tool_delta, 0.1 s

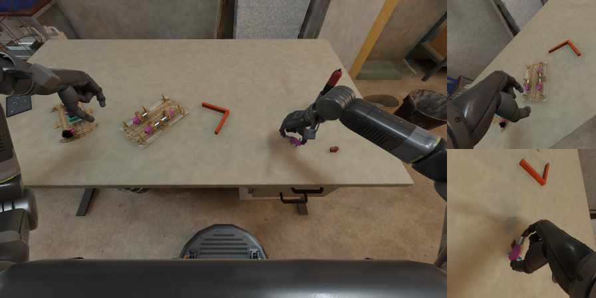R 265 543 384, 30 95 -6, -74 27 61, 38, tips 15 11 124, 15 82 125, 6 45 63, -10 43 56, -22 42 51. L -329 329 322, 0 100 0, -17 0 -98, 23, tips 15 -21 124, 16 -74 126, 6 -44 74, -10 -41 66, -21 -39 60. Base. Head 0 55. Camera 586, 0 85 53, 100 0 0

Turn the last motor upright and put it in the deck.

R499500502494525494485t501518498i502482498m500499501r500500500l500500500 L500500500500500500501t500500500i500500500m500500500r500500500l500500500 B500500500
